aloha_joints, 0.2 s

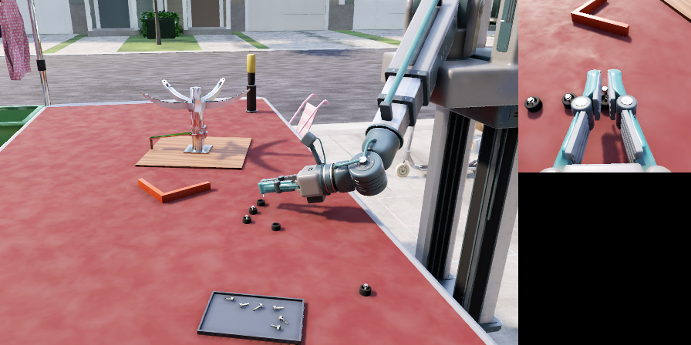R joints -46 57 58 58 -84 -71 -59, 575 229 49, 83 -50 -26, -52 -85 0, 6. Torso joints 694. Base. Camera 783 1169 456, -19 -91 -36, -98 20 0
[-0.796, 0.990, 0.058, 0.058, -1.469, -1.241, -1.036, 0.06, 0.694, 0.000, 0.000, 0.000]

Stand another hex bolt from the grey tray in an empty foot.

[-0.787, 0.978, 0.060, 0.061, -1.494, -1.230, -1.021, 0.00, 0.694, 0.000, 0.000, 0.000]
